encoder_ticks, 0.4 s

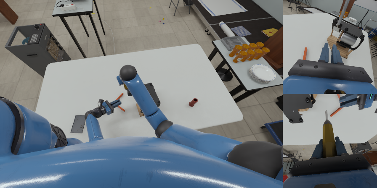R joints -43 22 103 -5 -97 10, 498 149 363, 39 24 -89, -52 86 1, 36. L joints 36 -9 77 78 -78 75, 436 212 154, 65 -71 -28, -72 -69 8, 14. Torso joints 831. Base. Camera 94 6 977, 46 4 -89, 9 -100 0
1556,2297,3216,1989,940,2164,36,2456,1949,2921,2930,1157,2904,14,831,0,0,2048

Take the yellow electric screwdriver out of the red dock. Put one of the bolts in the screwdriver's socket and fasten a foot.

1652,2328,3207,1986,918,2164,27,2588,1965,2964,2732,1110,3122,14,831,0,0,2048
